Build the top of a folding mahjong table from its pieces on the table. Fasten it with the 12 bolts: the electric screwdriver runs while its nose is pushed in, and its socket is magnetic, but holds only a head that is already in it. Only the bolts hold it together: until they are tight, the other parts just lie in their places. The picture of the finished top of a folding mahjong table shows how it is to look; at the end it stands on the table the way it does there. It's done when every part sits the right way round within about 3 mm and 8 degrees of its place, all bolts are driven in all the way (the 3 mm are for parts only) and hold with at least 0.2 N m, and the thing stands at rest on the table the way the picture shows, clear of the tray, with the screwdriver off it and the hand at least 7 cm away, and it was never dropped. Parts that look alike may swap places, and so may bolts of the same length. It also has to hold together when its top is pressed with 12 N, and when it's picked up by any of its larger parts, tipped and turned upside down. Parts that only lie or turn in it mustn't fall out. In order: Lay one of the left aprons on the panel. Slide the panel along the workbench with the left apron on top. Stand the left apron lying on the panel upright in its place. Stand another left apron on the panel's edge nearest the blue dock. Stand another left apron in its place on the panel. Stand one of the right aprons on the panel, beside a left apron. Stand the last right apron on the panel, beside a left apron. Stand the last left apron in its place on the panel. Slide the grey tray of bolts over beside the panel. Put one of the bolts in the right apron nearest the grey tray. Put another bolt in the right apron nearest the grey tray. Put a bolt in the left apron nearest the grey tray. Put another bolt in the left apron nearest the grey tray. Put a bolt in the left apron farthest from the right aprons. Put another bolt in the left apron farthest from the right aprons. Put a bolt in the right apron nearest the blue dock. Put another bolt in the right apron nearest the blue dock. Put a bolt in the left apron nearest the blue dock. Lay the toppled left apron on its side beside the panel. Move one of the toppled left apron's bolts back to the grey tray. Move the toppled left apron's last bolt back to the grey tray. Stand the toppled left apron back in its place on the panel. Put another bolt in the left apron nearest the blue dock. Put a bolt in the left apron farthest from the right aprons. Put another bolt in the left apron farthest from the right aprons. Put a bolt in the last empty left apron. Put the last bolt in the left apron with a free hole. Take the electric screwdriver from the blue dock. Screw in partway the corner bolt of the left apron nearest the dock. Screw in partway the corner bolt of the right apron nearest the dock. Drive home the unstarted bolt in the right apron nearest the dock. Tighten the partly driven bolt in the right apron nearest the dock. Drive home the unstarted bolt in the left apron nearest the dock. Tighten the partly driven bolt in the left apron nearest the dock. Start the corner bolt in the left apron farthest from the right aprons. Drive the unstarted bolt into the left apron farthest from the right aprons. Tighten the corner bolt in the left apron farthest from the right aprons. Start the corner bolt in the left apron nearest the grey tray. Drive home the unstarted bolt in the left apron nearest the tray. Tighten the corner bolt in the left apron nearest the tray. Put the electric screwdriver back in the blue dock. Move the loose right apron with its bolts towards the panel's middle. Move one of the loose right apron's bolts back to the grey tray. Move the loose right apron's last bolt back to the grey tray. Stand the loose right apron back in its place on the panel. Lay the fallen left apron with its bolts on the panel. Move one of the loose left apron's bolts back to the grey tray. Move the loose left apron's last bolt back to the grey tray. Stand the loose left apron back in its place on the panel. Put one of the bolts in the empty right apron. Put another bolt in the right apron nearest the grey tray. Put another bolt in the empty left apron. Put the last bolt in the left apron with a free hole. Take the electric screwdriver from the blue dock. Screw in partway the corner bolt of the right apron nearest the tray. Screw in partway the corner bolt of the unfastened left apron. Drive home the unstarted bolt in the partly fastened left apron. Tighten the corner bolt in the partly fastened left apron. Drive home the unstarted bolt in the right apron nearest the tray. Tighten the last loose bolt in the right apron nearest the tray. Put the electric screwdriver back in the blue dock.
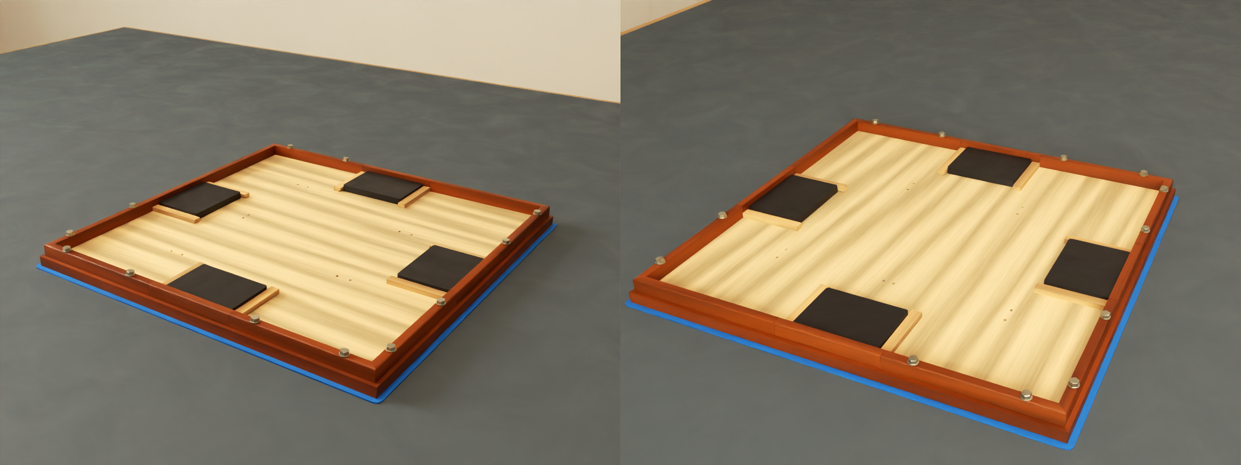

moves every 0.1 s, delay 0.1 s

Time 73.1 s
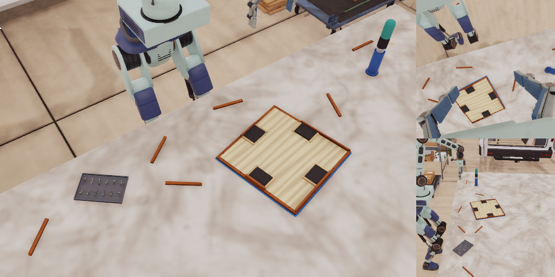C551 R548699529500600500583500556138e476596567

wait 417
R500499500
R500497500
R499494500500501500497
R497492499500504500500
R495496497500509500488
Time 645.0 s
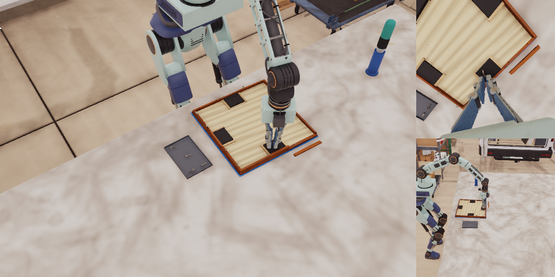C551 R548763456500600500600500496006e523643524

R467500500500512500500
R466500501501512500500
R465499501500513500500
R466499501500513500500
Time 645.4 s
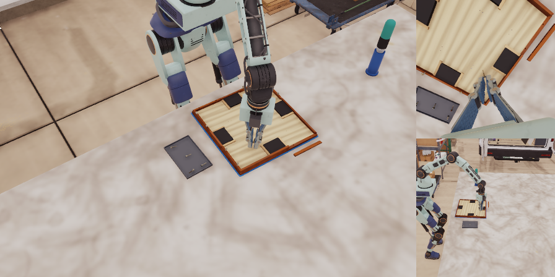C551 R531763457500600500597500474006e516638524

R467499501500512501500
R466500500500512501500
R466501501500513500500
R465501502500513500500
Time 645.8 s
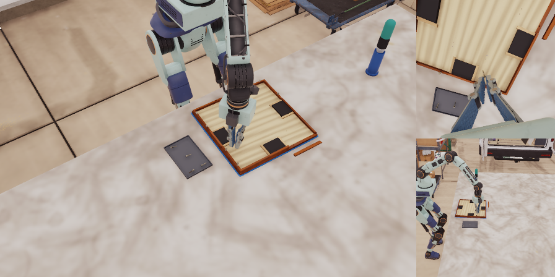C551 R516763457500600500590500456006e510636524

R466500501500513500500
R466500501500512500500
R466500500500512500500
R467500501500513500500
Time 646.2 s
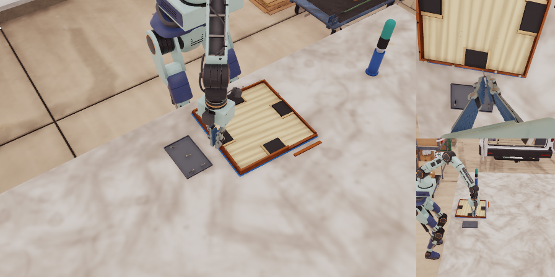C551 R503763457500600500582500442006e505635524

R467500501501513501500
R466500501500513500500
R466500501500512500500
R467500501500512500500
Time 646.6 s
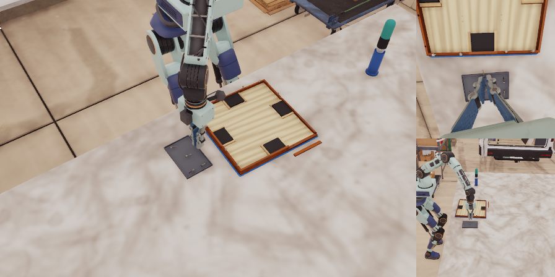C551 R488763457500600500569500427006e500634523

R471502500500511500500
R476506500500509501500
R485510500500505501500
R492512500500503500500
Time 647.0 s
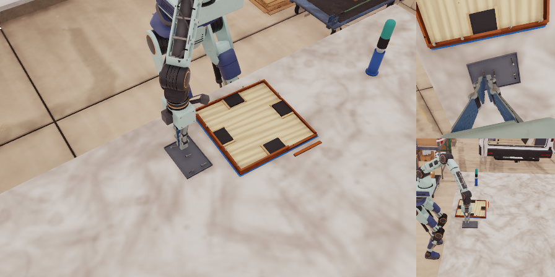C551 R476765457500600500557500418006e494636521

R498513501
R500511500
R501508500
R500505500
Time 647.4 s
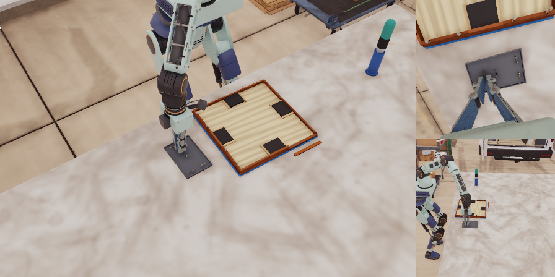C551 R476770458500600500556500417006e493639519

R500503500
hold
hold
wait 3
R500500500500500500514
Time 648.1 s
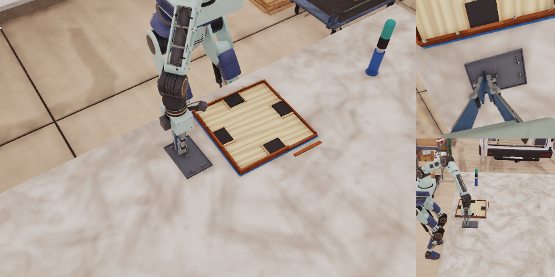C551 R476771458500600500556500417006e493640519

R500500500500500500504
hold
hold
hold
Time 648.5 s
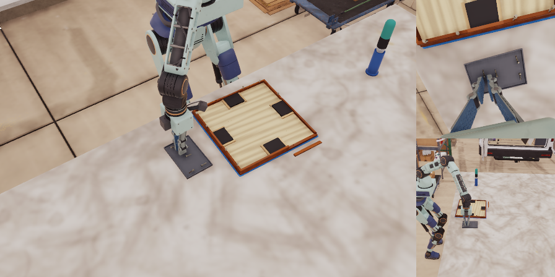C551 R476771458500600500556500417010e493640519

R500499500
R500497500500500500507
R500493501
R500490501500500500524
R500487500
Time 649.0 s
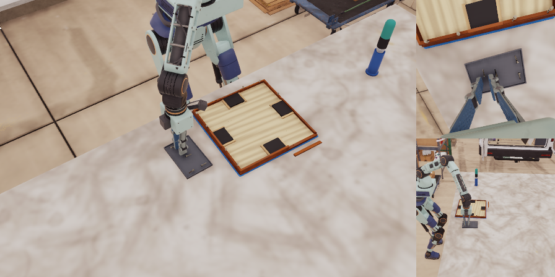C551 R476769458500600500556500417021e493638520

R500485500500500500535
R500486500
R500488500500500500520
R501492500
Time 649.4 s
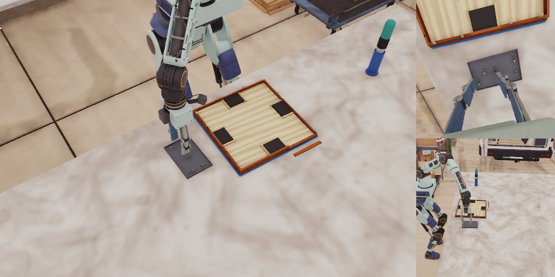C551 R476763458500600500556500417067e493634522

R501495500
hold
hold
hold
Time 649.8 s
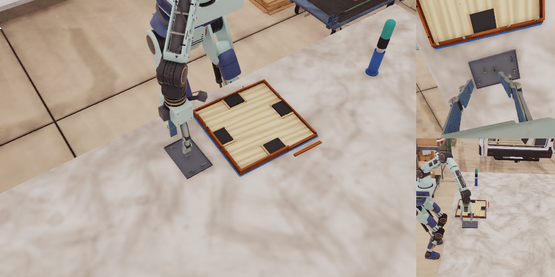C551 R476761458500600500556500417070e494634523

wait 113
R500498500
R500496500
R501491500500500500503
R505486501500500500503
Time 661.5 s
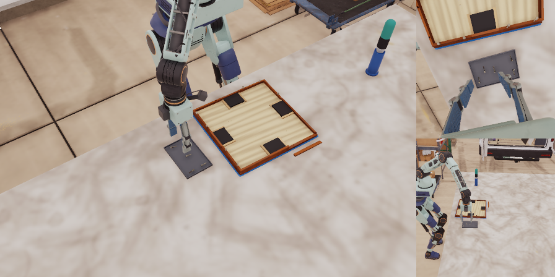C551 R476759458500600500556500417073e494632523

R515484502500500500492
R528486503
R539490503500501500488
R548495503
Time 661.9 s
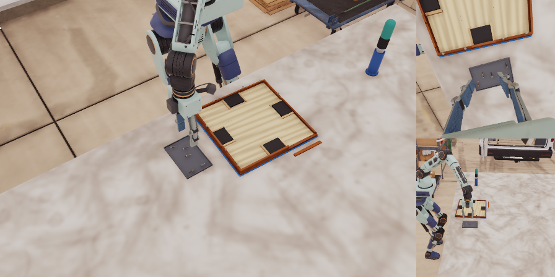C551 R485753459500600499555499417062e497629526

R552499502501501500496
R553502502
R553503501500501500496
R554503501
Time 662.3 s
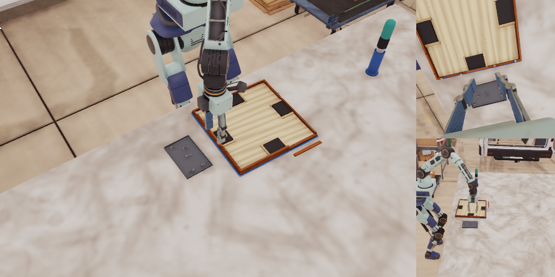C551 R507753460500600500554500416053e509629529

R554504501500501500497
R554505500
R554506500500501499497
R554506500
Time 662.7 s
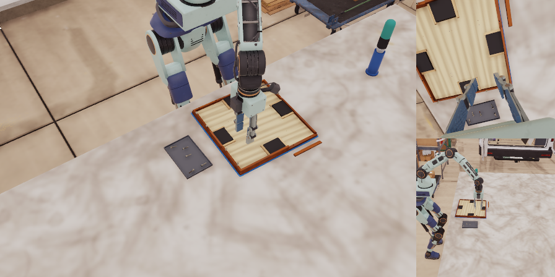C551 R533755460500600500553500415044e523634531

R553506499500500500497
R553506499500500500500
R553507498499501499497
R553508498
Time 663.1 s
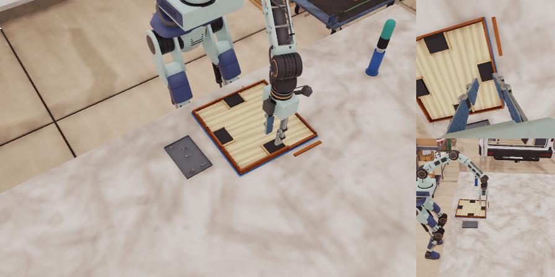C551 R553757460499600500552501415038e532639531

R551510498500500500497
R546513498500500500500
R537516498
R525517499
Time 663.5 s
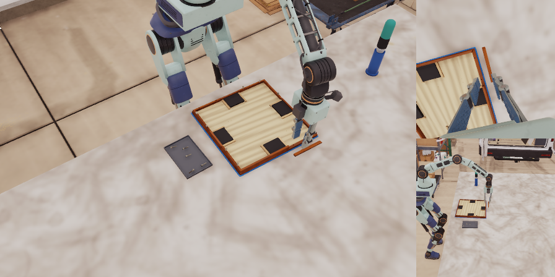C551 R576763460499600500552501414035e543655531

R514515499
R506511499
R502506499
hold
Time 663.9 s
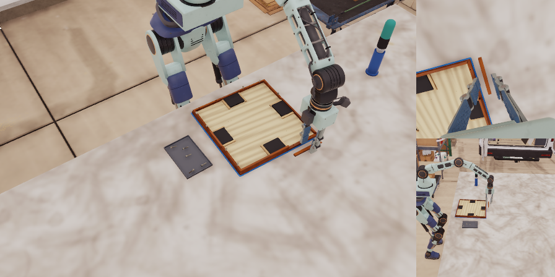C551 R580768459499600500552501414035e544660530

hold
hold
hold
hold
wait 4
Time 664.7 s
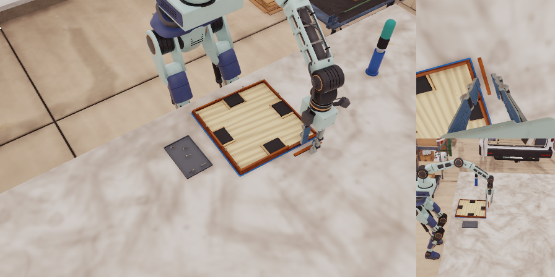C551 R580768459500600500552500414035e544660530

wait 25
R500500500500501500492
R500500501
R501501501500500500483
R501502502
R501504502
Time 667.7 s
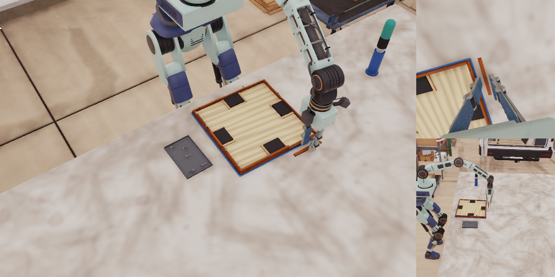C551 R580768459500600500551500414016e544660530

R501505501
R501507501
R500506500
R500504500
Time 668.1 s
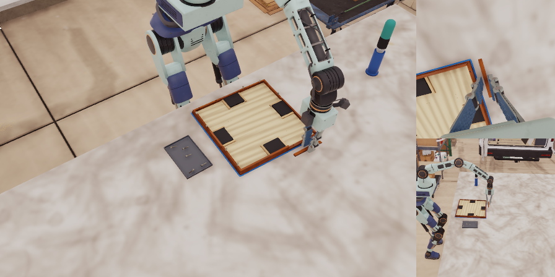C551 R580771460500600500551500414017e545661530

hold
hold
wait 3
R500501500500500500484
hold
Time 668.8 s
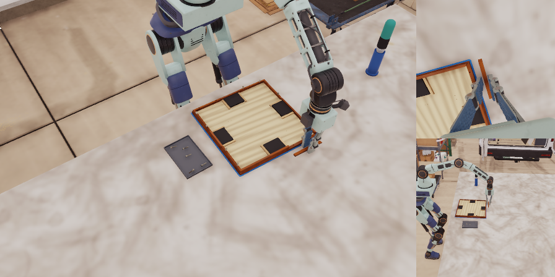C551 R580771460500600500551500414017e545662530

hold
R500500500
hold
hold
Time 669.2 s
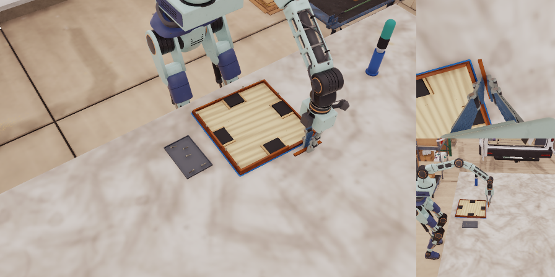C551 R580772460500600500551500414009e545662530

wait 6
R500499500
R500497500
R500494500
R498489500
R493485500
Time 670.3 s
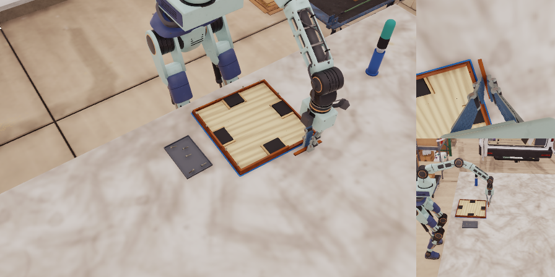C551 R580770460500600500551500414009e545660531

R483482501
R473483501
R462486501
R457491501
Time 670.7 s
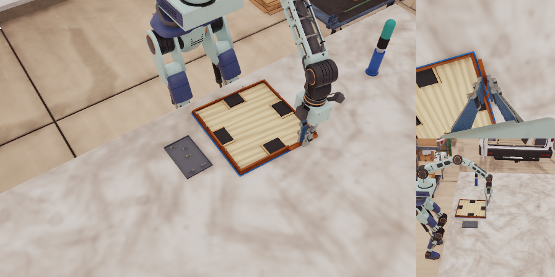C551 R574763460500600500551500414009e542652532

R458495502
R464499502
R476501502
R485502501
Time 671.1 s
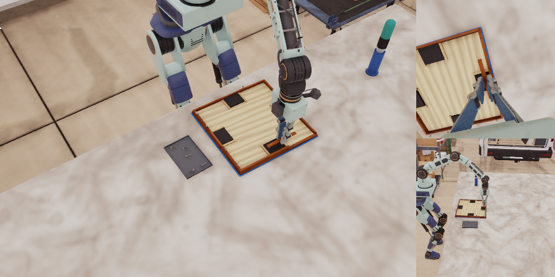C551 R555761461500600500551500414009e533642531

R494501501
hold
hold
hold
hold
